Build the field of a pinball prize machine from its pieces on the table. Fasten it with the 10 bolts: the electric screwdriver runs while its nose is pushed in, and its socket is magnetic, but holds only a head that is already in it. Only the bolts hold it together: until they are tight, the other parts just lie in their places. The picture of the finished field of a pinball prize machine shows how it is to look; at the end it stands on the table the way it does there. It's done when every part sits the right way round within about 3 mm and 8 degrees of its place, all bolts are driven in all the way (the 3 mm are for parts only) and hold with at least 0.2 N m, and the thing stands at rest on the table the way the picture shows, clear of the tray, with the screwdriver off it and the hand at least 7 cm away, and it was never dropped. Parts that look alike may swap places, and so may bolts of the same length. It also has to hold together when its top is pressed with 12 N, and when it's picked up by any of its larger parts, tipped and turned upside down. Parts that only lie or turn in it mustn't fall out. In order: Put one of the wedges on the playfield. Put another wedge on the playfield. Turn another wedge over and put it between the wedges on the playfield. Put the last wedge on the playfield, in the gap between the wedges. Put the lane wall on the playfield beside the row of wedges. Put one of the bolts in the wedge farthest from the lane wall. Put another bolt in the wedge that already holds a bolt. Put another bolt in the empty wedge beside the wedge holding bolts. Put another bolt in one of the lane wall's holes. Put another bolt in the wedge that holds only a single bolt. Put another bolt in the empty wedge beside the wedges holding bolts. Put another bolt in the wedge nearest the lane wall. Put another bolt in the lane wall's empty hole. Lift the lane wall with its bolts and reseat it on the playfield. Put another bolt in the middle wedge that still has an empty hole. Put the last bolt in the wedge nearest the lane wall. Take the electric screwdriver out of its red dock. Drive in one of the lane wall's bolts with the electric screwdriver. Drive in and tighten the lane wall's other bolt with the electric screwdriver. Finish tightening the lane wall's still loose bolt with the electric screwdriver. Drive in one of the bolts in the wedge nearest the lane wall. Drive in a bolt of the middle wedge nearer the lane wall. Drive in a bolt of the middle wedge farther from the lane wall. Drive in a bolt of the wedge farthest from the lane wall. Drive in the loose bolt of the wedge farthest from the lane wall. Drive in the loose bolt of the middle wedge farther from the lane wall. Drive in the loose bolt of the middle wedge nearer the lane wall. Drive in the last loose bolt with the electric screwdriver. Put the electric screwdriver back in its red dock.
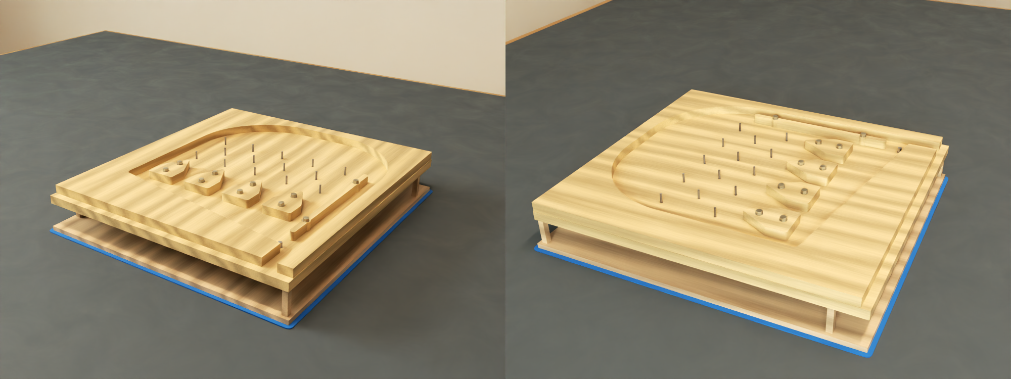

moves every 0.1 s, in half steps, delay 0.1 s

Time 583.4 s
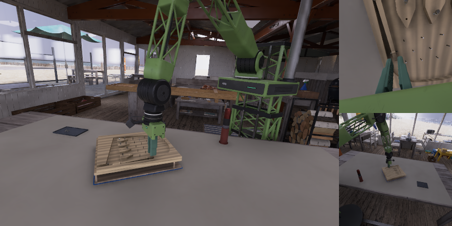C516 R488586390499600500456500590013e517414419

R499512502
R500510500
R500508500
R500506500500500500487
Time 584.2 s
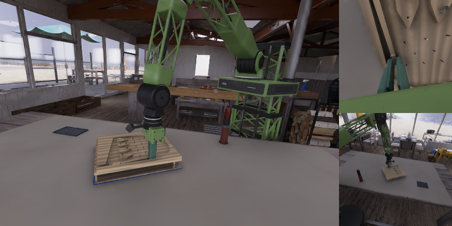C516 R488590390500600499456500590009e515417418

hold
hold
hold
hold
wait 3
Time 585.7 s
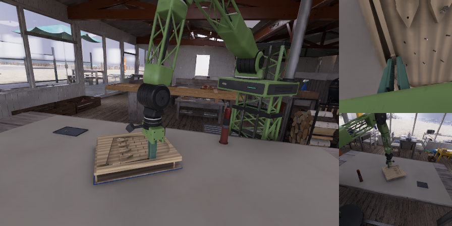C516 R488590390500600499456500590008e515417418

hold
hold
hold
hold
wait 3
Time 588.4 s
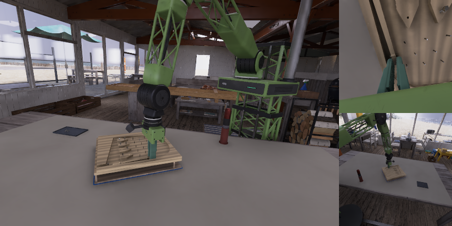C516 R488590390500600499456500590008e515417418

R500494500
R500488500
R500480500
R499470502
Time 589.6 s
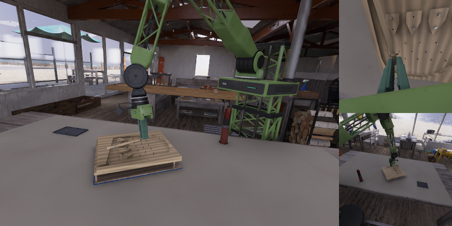C516 R479574400518597484449523583008e507406436

R457492544474486474500
R457496544474486474500
R457498544476486475500
R459498545476486475500
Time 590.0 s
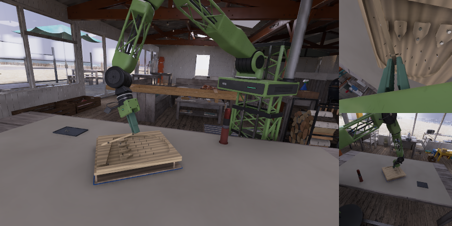C516 R471573409538588471447547571008e493412451

R459498545476486475500
R459500545474486474500
R460502543474486474500
R459504545476486475500
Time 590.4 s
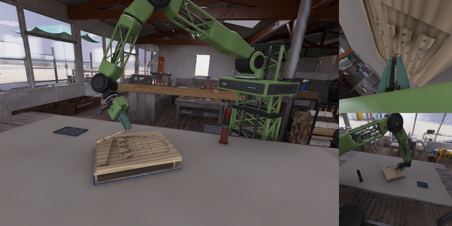C516 R462572418556573461451568555008e481424464

R459504545476484475500
R459504545476484475500
R457508544476486475500
R459510545477486473500
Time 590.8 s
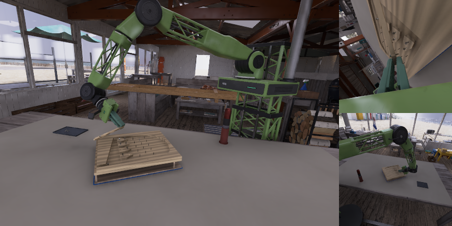C516 R453572428572554457459584536008e471441475

R459514545477486473500
R461518542478486476500
R466520538479488477500
R473520530483490482500
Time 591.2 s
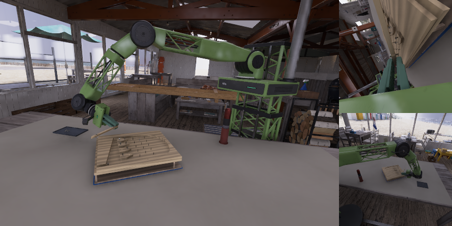C516 R444575437585533458472594518008e464464483

R479520522488492485500
R487514513492496490500
hold
R502502501
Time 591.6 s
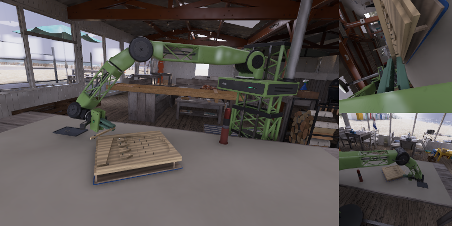C516 R440578442589521460481598509008e461482487

hold
hold
hold
hold
hold
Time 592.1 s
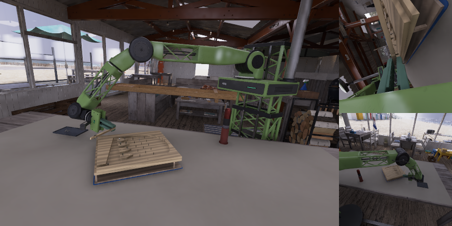C516 R440578442589521459481598509008e461482487

hold
hold
hold
hold
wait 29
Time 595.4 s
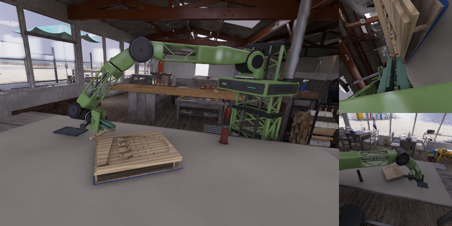C516 R440578442589521459481598509008e461482487

hold
hold
hold
hold
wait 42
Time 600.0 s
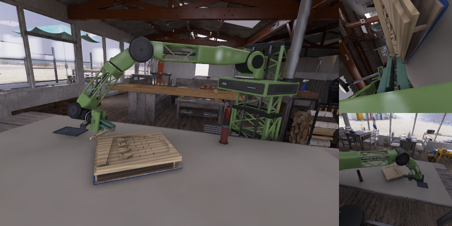C516 R440578442589521459481598509008e461482487

hold
R500502500
R497506501
R497510501
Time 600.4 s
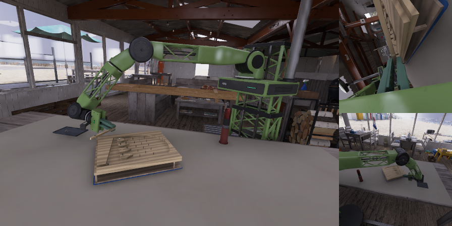C516 R440579442589521459481598509008e461482487

R497514498
R498514499
R498512499
R500508500
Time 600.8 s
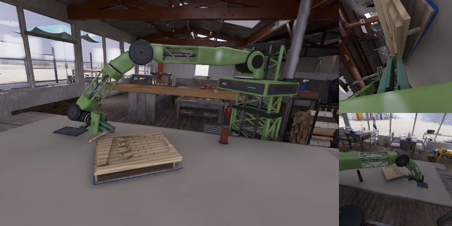C516 R440581442589521460481598509008e461485487

R500506500
R500506500
hold
R500502500
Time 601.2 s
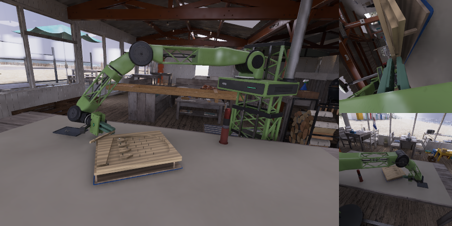C516 R440583442589521459481598509008e461487487

hold
hold
hold
hold
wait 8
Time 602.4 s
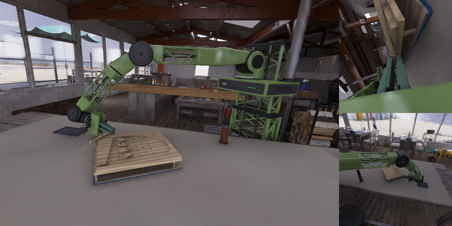C516 R440583442589521459481598509008e461487487

hold
R500500500500500500514
R500500500500500500508
hold
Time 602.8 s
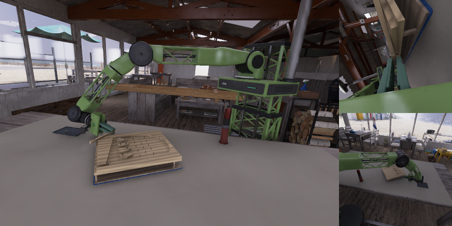C516 R440583442589521459481598509008e461487487

hold
hold
hold
hold
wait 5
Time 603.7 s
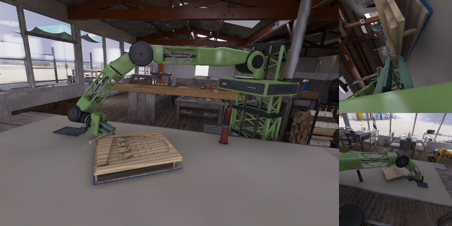C516 R440583442589521459481598509017e461487487

hold
hold
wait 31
R497500501
R494500501
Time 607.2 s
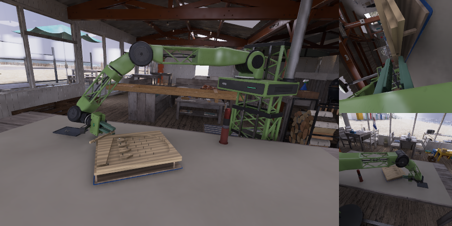C516 R440583442589521459481598509017e461487487

R491500503
R486500507
R482500510
R480496509501500503500
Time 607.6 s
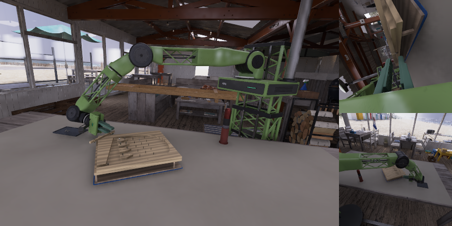C516 R437583443589521459481598509017e461489488

R480490506503500507500
R482484502506500513500
R485482497507500519500
R492478490511500524500
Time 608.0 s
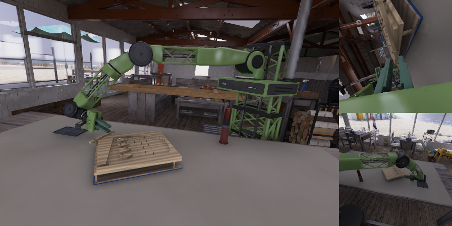C516 R433581444587528460474596512017e461487489

R497478486515500529500
R497478486516498534500
R495482485516498534500
R496488483516500534500
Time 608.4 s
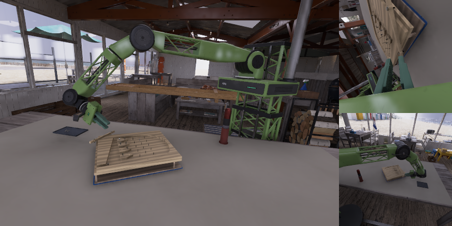C516 R432576441579550464455587521017e462468486

R496490483516500534500
R498490484517500537500
R495494485517500537500
R496494483518500535500
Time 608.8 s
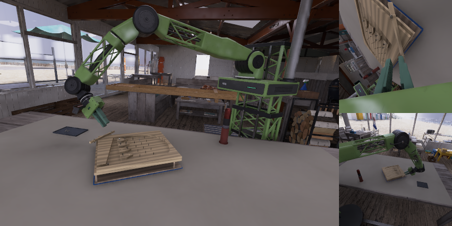C516 R431575438563572471435570530017e467449480

R495496485516500534500
R495496485516500534500
R496498483516500534500
R496500483518498535500
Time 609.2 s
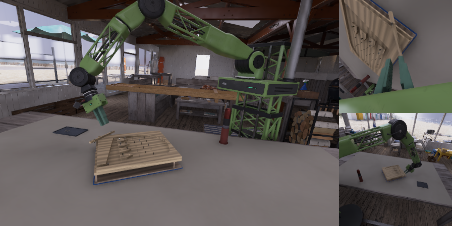C516 R430574434543588480420548537017e474433474

R495502485517498537500
R495504485515500536500
R495508485516500534500
R495512485515500531500
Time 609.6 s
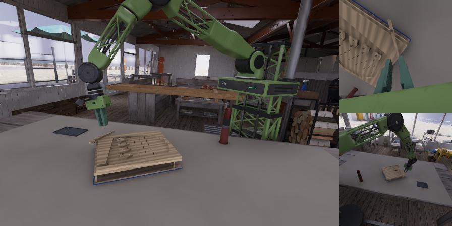C516 R430575431519598491411521540017e481422466

R497514486511500526500
R498516492510500521500
R499514494507500514500
R499508494505500508500
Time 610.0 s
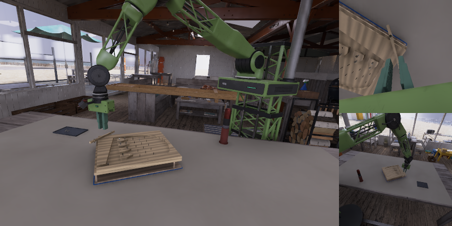C516 R429578428502600499409502541017e486419459

hold
hold
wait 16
R500502500
R499508502
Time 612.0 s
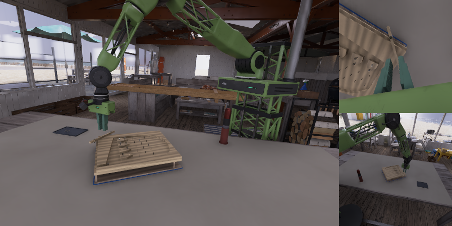C516 R429578428500600500409500541017e487419457

R499518502
R499526502
R500530500
R500528500499500502500
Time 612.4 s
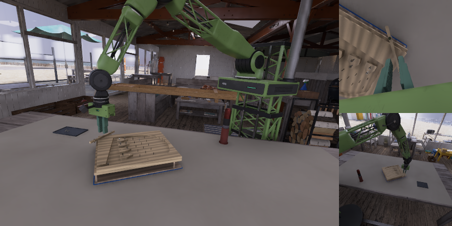C516 R429582428500600500409500541017e486422457

R498522499
R498516499
R500512500500500500483
R500508500
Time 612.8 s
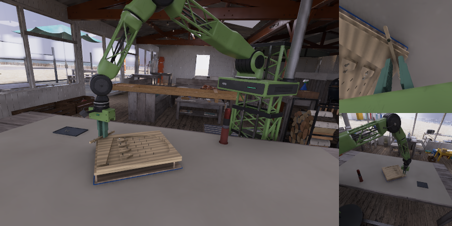C516 R428587428499600500409499541017e484425456

hold
hold
hold
hold
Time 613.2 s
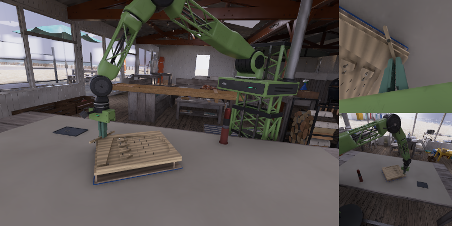C516 R428588428499600500409499541005e484426456

hold
hold
hold
hold
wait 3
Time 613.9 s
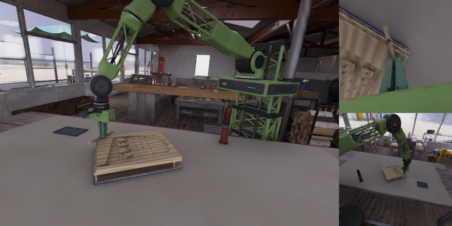C516 R428588428499600500409499541005e484426456

hold
hold
hold
hold
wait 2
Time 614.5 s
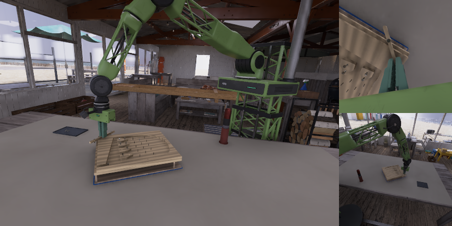C516 R428588428499600500409499541005e484426456

R500494500
R500484500
R502472497500502500500
R507466493500504500500
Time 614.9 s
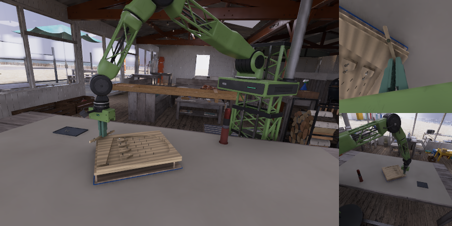C516 R428586428499600500409499541005e484425456

R516462479500510500500
R526464467500516500500
R542474451501522498500
R553484437501528498500
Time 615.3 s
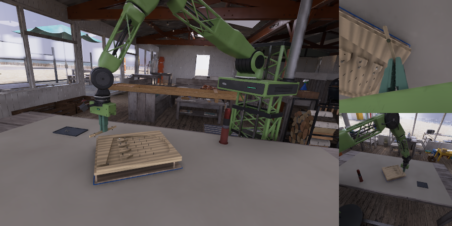C516 R432579424499600500412499548005e488419454

R561496428500532500500
R568504425500536500500
R571510427500538500500
R573512428500536500500
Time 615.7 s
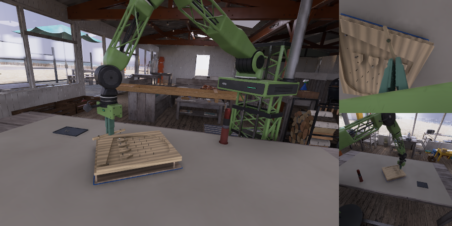C516 R444577410499600500425499567005e496416443

R575514429500536500500
R575516432500536500500
R572520440498534499500
R564520449498530499500
